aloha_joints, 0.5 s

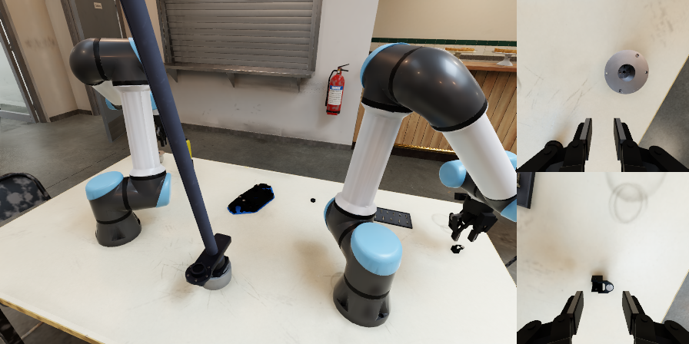R joints -62 5 129 135 90 101, 375 -729 73, 0 0 -100, 29 -96 0, 46. L joints -32 11 110 120 90 -100, 571 578 141, 0 0 -100, 93 37 0, 26. Camera -506 -309 682, 83 28 -48, 33 -94 1
[-0.550, 0.191, 1.912, 2.101, 1.572, -1.741, 0.31, -1.084, 0.093, 2.251, 2.348, 1.574, 1.764, 0.54]

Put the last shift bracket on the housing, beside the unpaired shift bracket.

[-0.550, 0.192, 1.912, 2.100, 1.572, -1.741, 0.31, -1.090, 0.165, 2.287, 2.452, 1.569, 1.749, 0.54]
